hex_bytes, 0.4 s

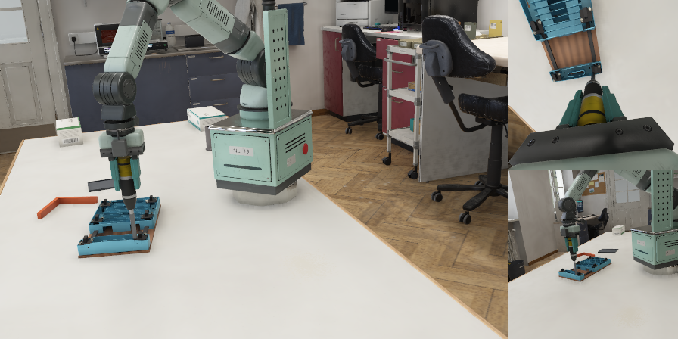R -322 409 1253, 0 100 0, 100 0 6, 34. Camera 1347, -2 30 95, 100 6 0

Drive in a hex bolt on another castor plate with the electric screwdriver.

7FF7F98267F98117FEFEB
